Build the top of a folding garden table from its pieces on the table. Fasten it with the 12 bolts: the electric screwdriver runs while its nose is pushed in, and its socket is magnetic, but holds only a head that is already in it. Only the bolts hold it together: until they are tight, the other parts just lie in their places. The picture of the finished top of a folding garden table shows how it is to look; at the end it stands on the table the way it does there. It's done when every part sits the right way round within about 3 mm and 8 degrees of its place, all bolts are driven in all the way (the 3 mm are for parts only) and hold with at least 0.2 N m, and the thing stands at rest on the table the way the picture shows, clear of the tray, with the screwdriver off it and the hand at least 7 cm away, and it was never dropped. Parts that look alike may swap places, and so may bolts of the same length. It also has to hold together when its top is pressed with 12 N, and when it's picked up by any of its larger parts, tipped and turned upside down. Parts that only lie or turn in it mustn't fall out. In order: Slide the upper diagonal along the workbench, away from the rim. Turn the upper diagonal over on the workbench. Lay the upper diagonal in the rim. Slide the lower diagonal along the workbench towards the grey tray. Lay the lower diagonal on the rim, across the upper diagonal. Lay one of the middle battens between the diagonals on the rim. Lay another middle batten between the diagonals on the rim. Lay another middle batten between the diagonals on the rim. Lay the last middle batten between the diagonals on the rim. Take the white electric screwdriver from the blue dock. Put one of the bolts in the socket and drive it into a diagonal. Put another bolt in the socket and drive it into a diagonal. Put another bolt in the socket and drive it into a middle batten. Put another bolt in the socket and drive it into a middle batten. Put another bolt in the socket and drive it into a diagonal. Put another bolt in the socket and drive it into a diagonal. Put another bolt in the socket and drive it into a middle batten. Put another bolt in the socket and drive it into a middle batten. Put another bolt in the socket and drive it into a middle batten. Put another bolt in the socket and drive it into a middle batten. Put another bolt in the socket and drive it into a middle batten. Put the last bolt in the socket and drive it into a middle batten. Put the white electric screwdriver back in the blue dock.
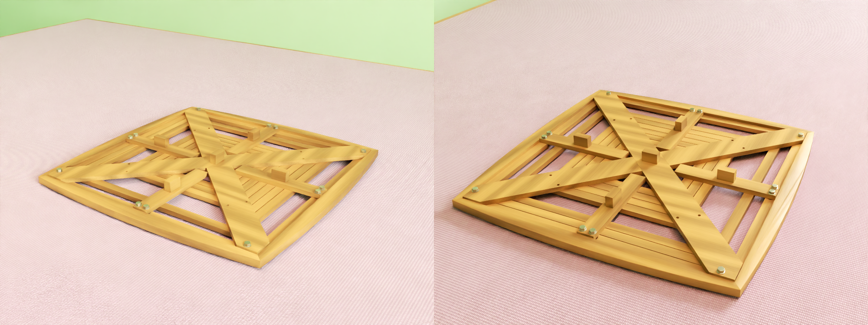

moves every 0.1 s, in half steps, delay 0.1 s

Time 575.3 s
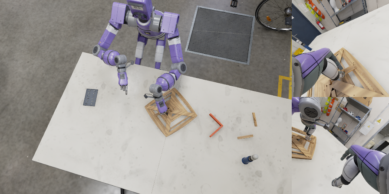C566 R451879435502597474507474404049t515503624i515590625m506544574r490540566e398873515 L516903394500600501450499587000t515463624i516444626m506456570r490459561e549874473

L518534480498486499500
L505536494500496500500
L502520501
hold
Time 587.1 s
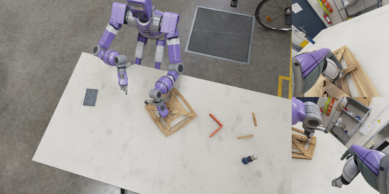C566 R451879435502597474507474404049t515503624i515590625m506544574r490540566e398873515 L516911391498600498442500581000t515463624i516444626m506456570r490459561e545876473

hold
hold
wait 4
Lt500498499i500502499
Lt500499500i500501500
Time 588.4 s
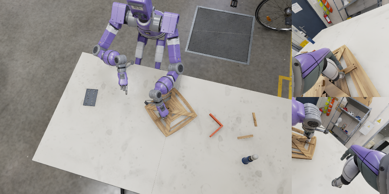C566 R451879435502597474507474404049t515503624i515590625m506544574r490540566e398873515 L516912390498600498442500581002t515466624i516442626m506456570r490459561e545876473

Lt500506500m500500502r500501503
Lt500504500m500501503r500501504
Lm500500502
L500496500m500500502r500500502
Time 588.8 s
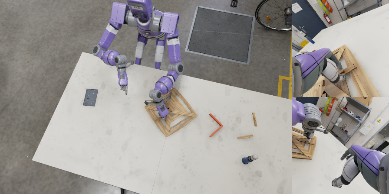C566 R451879435502597474507474404049t515503624i515590625m506544574r490540566e398873515 L516912390498600498442500581011t515472624i516435626m506457572r490460565e545876473

L500486500m500500502
L502474501
L502466501
L500468500
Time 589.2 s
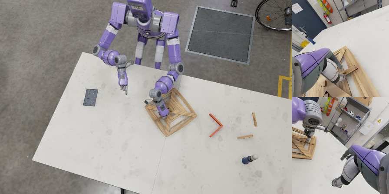C566 R451879435502597474507474404049t515503624i515590625m506544574r490540566e398873515 L516907391498600498441500581011t515472624i515434626m507457574r490460566e546875473

L498480499
hold
hold
hold
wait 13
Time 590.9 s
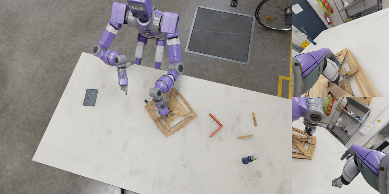C566 R451879435502597474507474404049t515503624i515590625m506544574r490540566e398873515 L516905391498600498441500581011t515472624i515434626m507457574r490460566e545874472

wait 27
L493502501
L476510504503502499500
L465516508503504499500e481498498
R500500500 L470520508503504499500
L480522504
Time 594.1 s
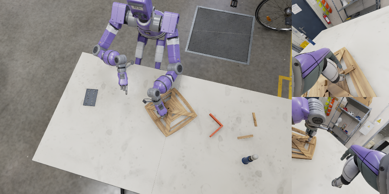C566 R451879435502597474507474404049t515503624i515590625m506544574r490540566e398873515 L511907392499600500443500582011t515472624i515434626m507457574r490460566e542874472

L493526501
L499522502
L505512504
L506504505
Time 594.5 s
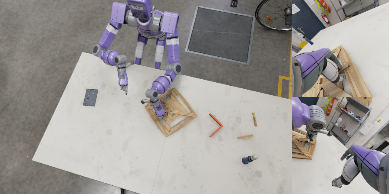C566 R451879435502597474507474404049t515503624i515590625m506544574r490540566e398873515 L510911392499600500443499582011t515472624i515434626m507457574r490460566e541875473

L505500504
L503500504
hold
hold
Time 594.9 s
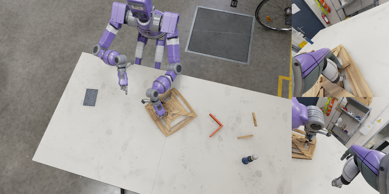C566 R451879435502597474507474404049t515503624i515590625m506544574r490540566e398873515 L510912393499600500443499582011t515472624i515434626m507457574r490460566e543876473

L499496497
L499490497i499501500
L497478496
L504470497
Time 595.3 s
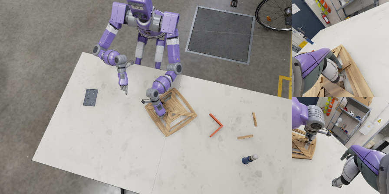C566 R451879435502597474507474404049t515503624i515590625m506544574r490540566e398873515 L510911393499600500443499582011t515472624i515434626m507457574r490460566e542875473

L513466495
L525472494
L526482492
L521492492
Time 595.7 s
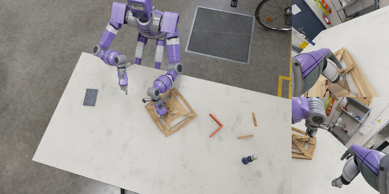C566 R451879435502597474507474404049t515503624i515590625m506544574r490540566e398873515 L514904392499600500443499582011t515472624i515435626m507457574r490460566e545873472

L513496495
hold
hold
hold
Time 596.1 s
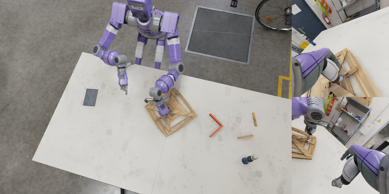C566 R451879435502597474507474404049t515503624i515590625m506544574r490540566e398873515 L516904391499600500443499582011t515472624i515435626m507457574r490460566e546873472

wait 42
L503504504
L513516510501500498500
L524528516
L526534515
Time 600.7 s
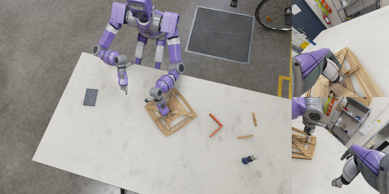C566 R451879435502597474507474404049t515503624i515590625m506544574r490540566e398873515 L518907393500600501443499582011t515472624i515435626m507457574r490460566e548875473

L519532511
L508528506
L504524502
L504516497
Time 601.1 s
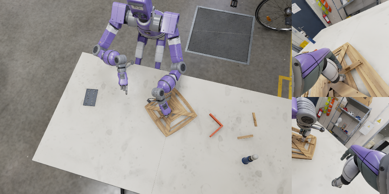C566 R451879435502597474507474404049t515503624i515590625m506544574r490540566e398873515 L521912394500600501443499582011t515472624i515435626m507457574r490460566e550877476

L504508495
L503502495
L503500495e504494495
hold
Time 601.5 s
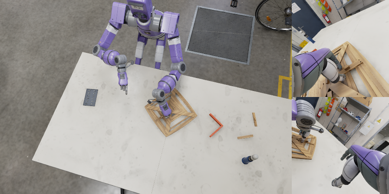C566 R451879435502597474507474404049t515503624i515590625m506544574r490540566e398873515 L521914393500600501443499582011t515472624i515435626m507457574r490460566e550877476

hold
L498496504
L498490504
L499480502
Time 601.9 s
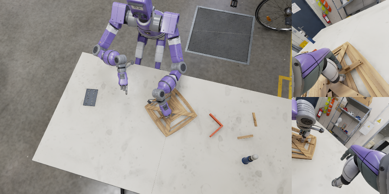C566 R451879435502597474507474404049t515503624i515590625m506544574r490540566e398873515 L521913394500600501443499582011t515472624i515435626m507457574r490460566e551877475

L498472499
L490468493
L481470489
L476480486
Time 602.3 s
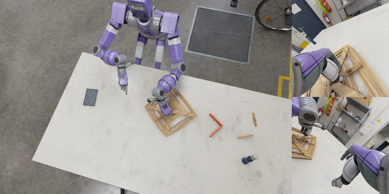C566 R451879435502597474507474404049t515503624i515590625m506544574r490540566e398873515 L519907392500600500443499582011t515472624i515435626m507457574r490460566e549874473

L478492490
L486496493
L496500498
hold
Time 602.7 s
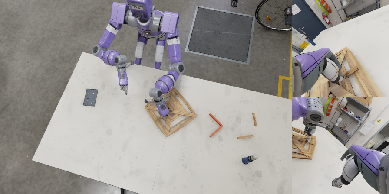C566 R451879435502597474507474404049t515503624i515590625m506544574r490540566e398873515 L516905391500600501443499582011t515472624i515435626m507457574r490460566e546873472

hold
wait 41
L494504495
L480514486
L471520482
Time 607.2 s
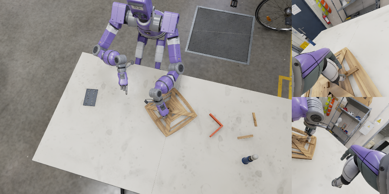C566 R451879435502597474507474404049t515503624i515590625m506544574r490540566e398873515 L515907390500600501443499582011t515472624i515435626m507457574r490460566e544873471

L473524483
L481524489498500499500
L492522494
L498518499
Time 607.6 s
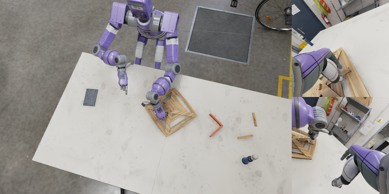C566 R451879435502597474507474404049t515503624i515590625m506544574r490540566e398873515 L511911387500600500443500582011t515472624i515435626m507457574r490460566e539872470

L500514504
L497508505
L497504505
L497502505
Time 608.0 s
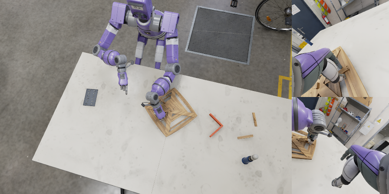C566 R451879435502597474507474404049t515503624i515590625m506544574r490540566e398873515 L510913388500600500443500582011t515472624i515435626m507457574r490460566e539873471

L497502505
L498500504
hold
hold
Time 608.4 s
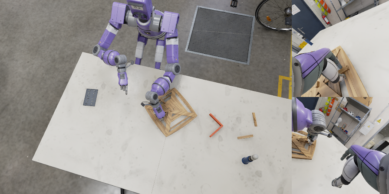C566 R451879435502597474507474404049t515503624i515590625m506544574r490540566e398873515 L510913389500600500443500582011t515472624i515435626m507457574r490460566e539874471

L502498496
L502488496
L499476497
L505468503
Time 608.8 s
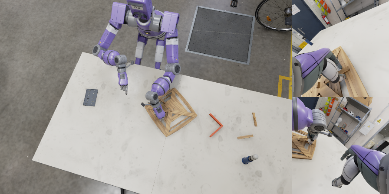C566 R451879435502597474507474404049t515503624i515590625m506544574r490540566e398873515 L510911388500600500443500582011t515472624i515435626m507457574r490460566e539873471

L518468509
L528474511
L530484512
L523492511
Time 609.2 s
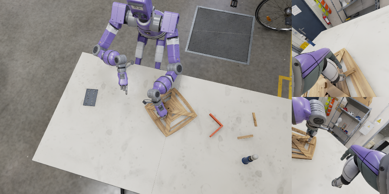C566 R451879435502597474507474404049t515503624i515590625m506544574r490540566e398873515 L515906390500600500443500582011t515472624i515435626m507457574r490460566e544873471

hold
hold
hold
hold
hold
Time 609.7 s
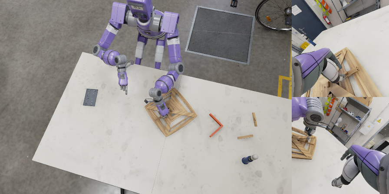C566 R451879435502597474507474404049t515503624i515590625m506544574r490540566e398873515 L516905391500600500443500582011t515472624i515435626m507457574r490460566e545874472

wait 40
L504504502
L515512511500504500500e525506508
L525522518500508500500
L525526518
L516526512502504501500
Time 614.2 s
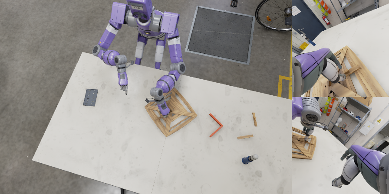C566 R451879435502597474507474404049t515503624i515590625m506544574r490540566e398873515 L520908393500600500446500584011t515472624i515435626m507457574r490460566e551876475

L507524503
L502522501
L499514502
L498506504
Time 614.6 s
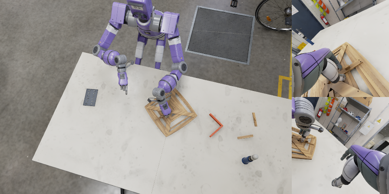C566 R451879435502597474507474404049t515503624i515590625m506544574r490540566e398873515 L521913394500600501447499585011t515472624i515435626m507457574r490460566e552877476

L497502505
L496502505
hold
hold
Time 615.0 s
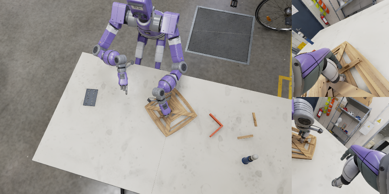C566 R451879435502597474507474404049t515503624i515590625m506544574r490540566e398873515 L520914395500600501447499585011t515472624i515435626m507457574r490460566e552878477

L501496498i500500499
L502492496
L504482497
L499472497i500499500
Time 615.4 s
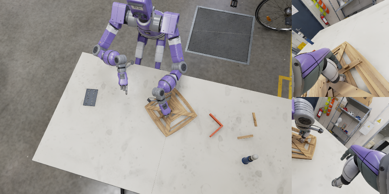C566 R451879435502597474507474404049t515503624i515590625m506544574r490540566e398873515 L521913395500600501447499585011t515472624i515435625m507457574r490460566e552877476

L491466491
L483468485
L480480482
L482488482
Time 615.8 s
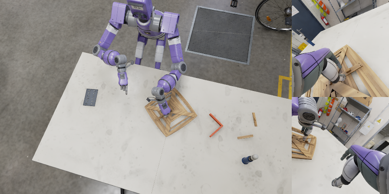C566 R451879435502597474507474404049t515503624i515590625m506544574r490540566e398873515 L518906393500600501447499585011t515472624i515435625m507457574r490460566e549874473

L489496490
hold
hold
hold
hold
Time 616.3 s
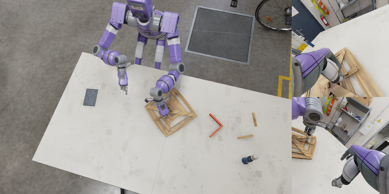C566 R451879435502597474507474404049t515503624i515590625m506544574r490540566e398873515 L516905391500600501447499585011t515472624i515435625m507457574r490460566e547873472

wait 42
L496502498
L482512491500502500500
L469522485498504499500
L468528487
L478526490
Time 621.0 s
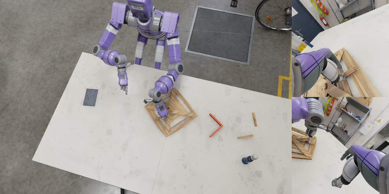C566 R451879435502597474507474404049t515503624i515590625m506544574r490540566e398873515 L512909389500600500448500586011t515472624i515435625m507457574r490460566e542873471

L489526495
L496522498
L501516498
L503506495
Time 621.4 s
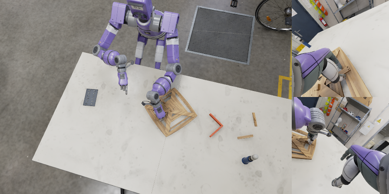C566 R451879435502597474507474404049t515503624i515590625m506544574r490540566e398873515 L510913388500600500448500586011t515472624i515435625m507457574r490460566e540874472

L503500493
L503500493
L503500493
L503500495
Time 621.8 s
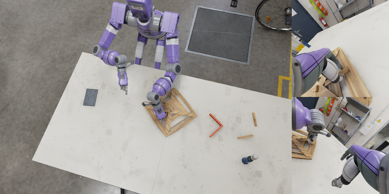C566 R451879435502597474507474404049t515503624i515590625m506544574r490540566e398873515 L511914387500600500448500586011t515472624i515435625m507457574r490460566e540873471

hold
hold
L501496503
L500492504
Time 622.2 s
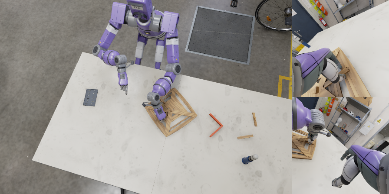C566 R451879435502597474507474404049t515503624i515590625m506544574r490540566e398873515 L511914386500600500448500586011t515472624i515435625m507457574r490460566e540873471

L500482504
L501472503
L509466509
L518470518e532498502
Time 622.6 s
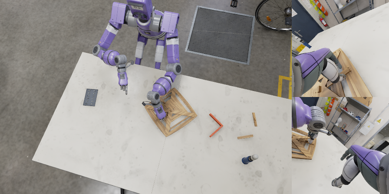C566 R451879435502597474507474404049t515503624i515590625m506544574r490540566e398873515 L511910387500600500448500586011t515472624i515435625m507457574r490460566e541873471

L525480523
L521490521
L512496512
hold
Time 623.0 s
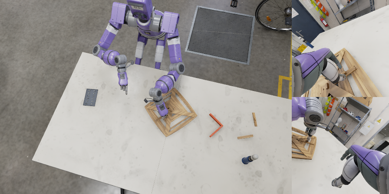C566 R451879435502597474507474404049t515503624i515590625m506544574r490540566e398873515 L515906391500600500448500586011t515472624i515435625m507457574r490460566e547873472

hold
L500500500
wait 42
L500502500504500502500
L502508496508496506500
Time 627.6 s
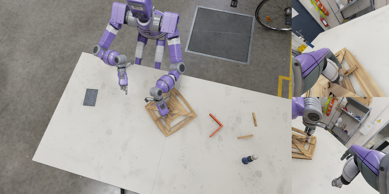C566 R451879435502597474507474404049t515503624i515590625m506544574r490540566e398873515 L516906392500600501448499586011t515472624i515435625m507457574r490460566e548873472

L503514493513492510500
L504520491513492510500
L504522495510494507500
L503524499
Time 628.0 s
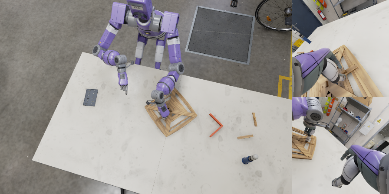C566 R451879435502597474507474404049t515503624i515590625m506544574r490540566e398873515 L517909391493599509445489582011t515472624i515435625m507457574r490460566e545872471

L502520501502498501500
L500512500
hold
L500500500
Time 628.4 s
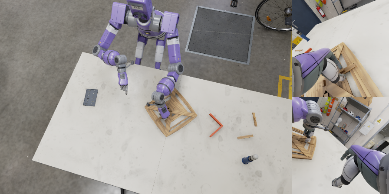C566 R451879435502597474507474404049t515503624i515590625m506544574r490540566e398873515 L517912391493599510444487582011t515472624i515435625m507457574r490460566e544873471

Lt500496500i500502501
Lt500495500i500503501
Lt500495500i500504500
Lt500495500i501507500
Lt500496500i501506500
